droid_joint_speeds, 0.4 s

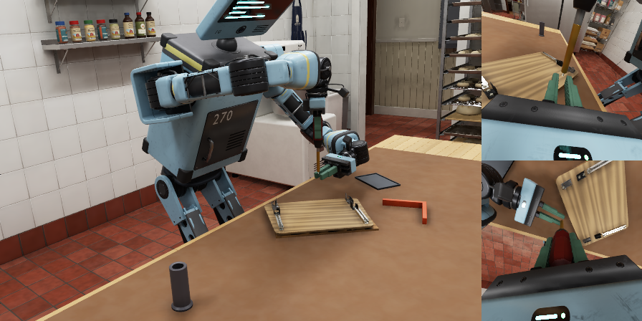R joints 124 1 -92 94 99 -87 61, 404 81 998, 0 1 -100, 52 -85 -1, 30. L joints 43 37 -35 96 120 -69 94, 405 92 852, -17 -97 -16, -98 17 0, 13. Torso joints 428. Base. Camera 1174 -1157 1352, -64 71 -29, 75 65 -6

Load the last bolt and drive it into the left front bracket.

[0.03, -0.01, 0.04, -0.03, 0.04, -0.04, -0.02, 1.00, -0.01, -0.01, 0.00, -0.02, 0.00, 0.00, -0.01, 0.88, 0.004, 0.000, 0.000, 0.000]
